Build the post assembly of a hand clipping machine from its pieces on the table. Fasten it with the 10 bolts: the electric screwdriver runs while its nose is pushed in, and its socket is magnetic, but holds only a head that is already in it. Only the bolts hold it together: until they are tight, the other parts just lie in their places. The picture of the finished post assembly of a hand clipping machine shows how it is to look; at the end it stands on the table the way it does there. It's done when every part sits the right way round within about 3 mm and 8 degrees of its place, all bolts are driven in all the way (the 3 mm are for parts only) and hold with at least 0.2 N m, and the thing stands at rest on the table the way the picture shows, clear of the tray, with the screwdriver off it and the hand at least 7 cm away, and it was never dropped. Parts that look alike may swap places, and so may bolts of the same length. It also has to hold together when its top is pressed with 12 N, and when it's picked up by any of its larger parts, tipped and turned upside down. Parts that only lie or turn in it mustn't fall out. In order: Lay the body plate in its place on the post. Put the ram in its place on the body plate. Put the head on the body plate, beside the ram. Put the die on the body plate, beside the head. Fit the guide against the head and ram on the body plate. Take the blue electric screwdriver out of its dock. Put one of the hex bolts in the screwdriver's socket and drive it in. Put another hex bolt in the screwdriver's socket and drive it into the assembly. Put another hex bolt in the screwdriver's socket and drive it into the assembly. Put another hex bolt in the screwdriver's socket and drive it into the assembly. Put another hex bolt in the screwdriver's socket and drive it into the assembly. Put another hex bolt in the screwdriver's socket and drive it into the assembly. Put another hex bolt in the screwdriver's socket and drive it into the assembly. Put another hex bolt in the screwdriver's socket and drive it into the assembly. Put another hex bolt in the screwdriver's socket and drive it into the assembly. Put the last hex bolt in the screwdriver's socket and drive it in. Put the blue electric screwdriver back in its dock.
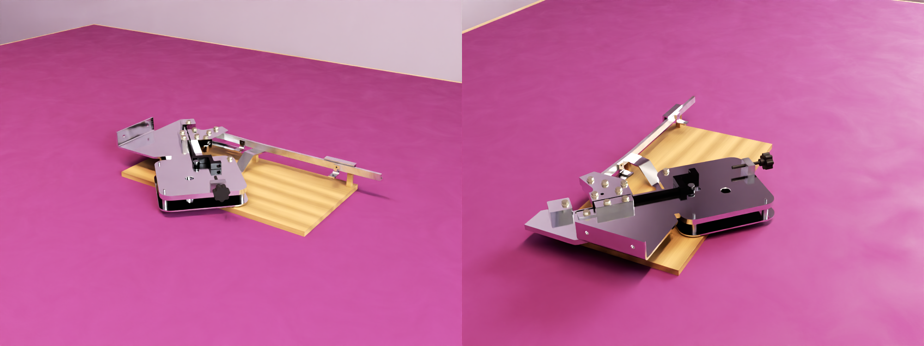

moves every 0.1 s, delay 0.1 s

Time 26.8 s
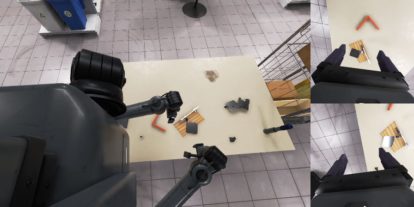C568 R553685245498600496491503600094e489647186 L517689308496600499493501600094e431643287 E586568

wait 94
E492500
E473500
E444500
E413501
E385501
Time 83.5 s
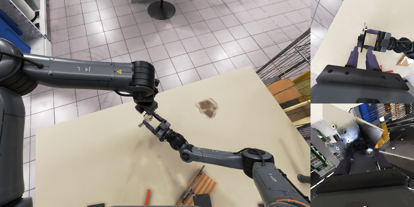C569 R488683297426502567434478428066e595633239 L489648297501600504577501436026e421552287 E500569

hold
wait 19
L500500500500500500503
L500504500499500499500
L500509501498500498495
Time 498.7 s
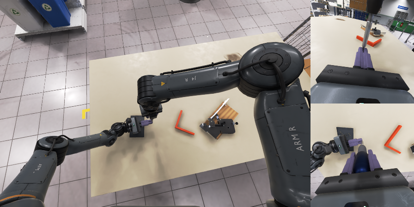C569 R491662297496600502596503528035e556557289 L492701295596506527527500404002e400627250 E500569

R499500500
hold
R501499499 L500500500
R502499499
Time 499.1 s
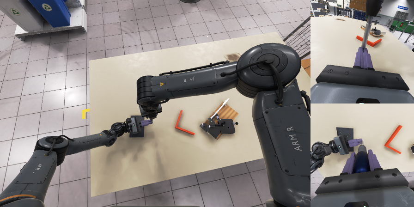C569 R491662297496600502596503528035e556558289 L492701295596506527527500404002e400627250 E500569

R503499500
R502499502500507500500
R501499503500518499500
R499499503500526499500
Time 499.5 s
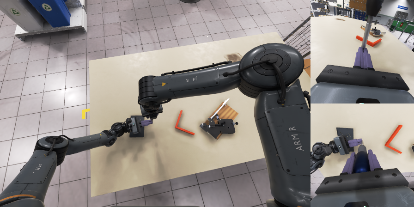C569 R491662297495600502597504524035e557558289 L492701295596506527527500404002e400627250 E500569

R498499501500529499500
R498500499501531499500e499506500
R498499498501532500500 Le499500499
R499499499500532500500
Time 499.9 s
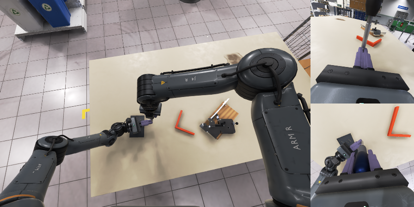C569 R492661298498600503598503481035e557560289 L492700295596506527527500404002e399626250 E500569

R501499500500532500500
R502502500500529500500
R502500501499526500500
R501500502499522500500
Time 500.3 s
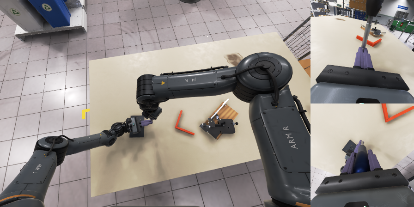C569 R493662298499600504579503438035e558565289 L492701295596506527527500404002e400627249 E500569

R500500503500518500500
R498500502501511500500
R497500500
R497500499501491500500
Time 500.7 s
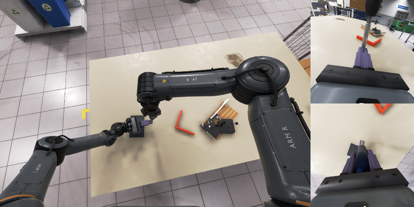C569 R493663299500600503559503420035e559567289 L492701295596507527527500404002e400627250 E500569

R499501498500477501500
R501501498500467501500
R502501499500462501500
R502501501500461500500
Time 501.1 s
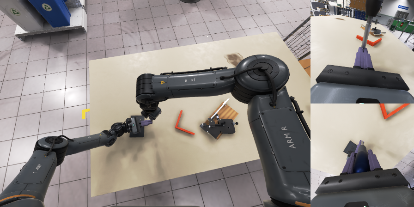C569 R492663298499600504580503440035e558565289 L492701295596507527527500404002e400627249 E500569

R502501502500461500500e496487500
R501501502500462500500 Le500500500
R500501502500466500500e493489499
R498502500501473500500
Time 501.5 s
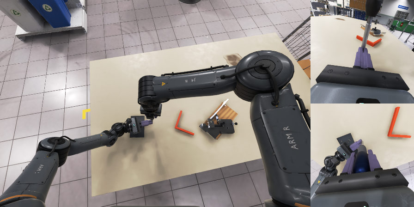C569 R492664298496600502600504495035e557562289 L492702295596507527527500404002e401628249 E500569

R497499500501479500500
R499502500501488500500
R501501500
hold
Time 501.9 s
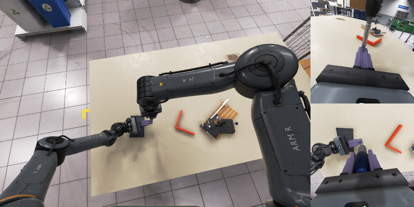C569 R491663298497600501596503527035e555558289 L492702295596507527527500404002e400627249 E500569

R501499501
hold
R500500500500500500500
hold
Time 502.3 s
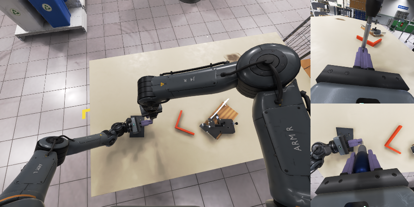C569 R491663298496600501596503528035e556558289 L492701295596506527527500404002e400627249 E500569

hold
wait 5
L500499501500500500515
hold
hold
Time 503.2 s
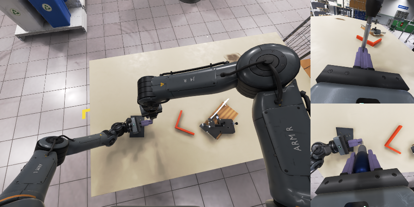C569 R491663298496600502596503528035e555558289 L492701295596507527527500404002e400627249 E500569

L500500500
hold
L500500499
hold
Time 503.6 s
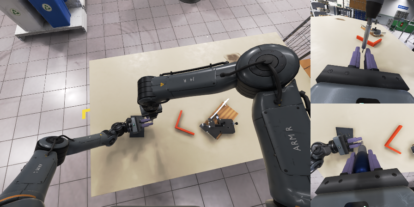C569 R491664298496600501596503528035e555558289 L492701295596506527527500404017e400627249 E500569

hold
hold
hold
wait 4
R500496501
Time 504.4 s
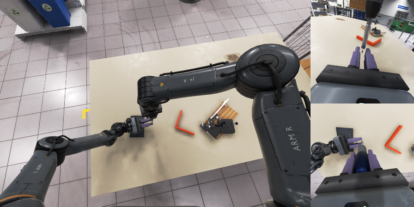C569 R491664298496600501596503528035e555558289 L492701295596506527527500404017e400627249 E500569

R499492501
R499487500
R500485498
R501487497
